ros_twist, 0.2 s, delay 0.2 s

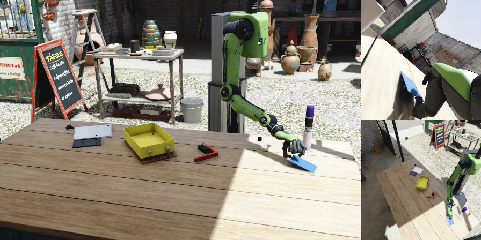R 602 -388 799, 43 -30 -85, 89 3 45, 22, tips 17 21 106, 16 73 108, 6 43 74, -10 40 66. Base. Camera 1344 -1780 1590, -68 63 -37, 69 72 -3

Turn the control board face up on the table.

twist: {linear: {x: 0.057, y: 0.013, z: 0.079}, angular: {x: -0.04, y: 0.12, z: -0.07}}
gripper: {position: 0.022}
thumb: {thumb_x: 0.000, thumb_y: 0.000, thumb_z: 0.000}
index: {index_x: 0.000, index_y: 0.000, index_z: 0.000}
middle: {middle_x: 0.000, middle_y: 0.000, middle_z: 0.000}
ring: {ring_x: 0.000, ring_y: 0.000, ring_z: 0.000}
cmd_vel: {linear: {x: 0.000, y: 0.000}, angular: {z: 0.00}}
